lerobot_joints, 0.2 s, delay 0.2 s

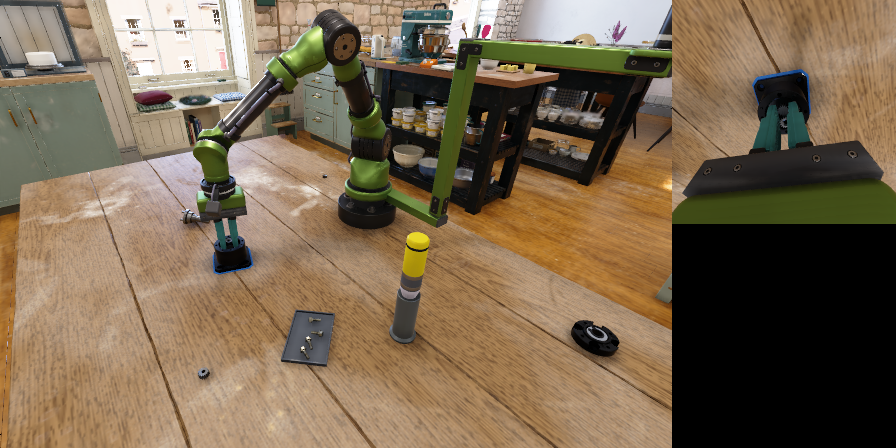R joints -27 34 -39 108 13 56 66, 404 -28 55, 1 0 -100, 95 -30 1, 15. Camera 601 621 494, -53 -67 -52, -79 61 1
{"j1.pos": -26.8, "j2.pos": 33.5, "j3.pos": -38.6, "j4.pos": 108.2, "j5.pos": 12.8, "j6.pos": 56.1, "j7.pos": 65.9, "grip.pos": 16}

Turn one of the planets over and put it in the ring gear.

{"j1.pos": -28.8, "j2.pos": 34.3, "j3.pos": -41.3, "j4.pos": 108.6, "j5.pos": 14.8, "j6.pos": 56.1, "j7.pos": 74.1, "grip.pos": 0}
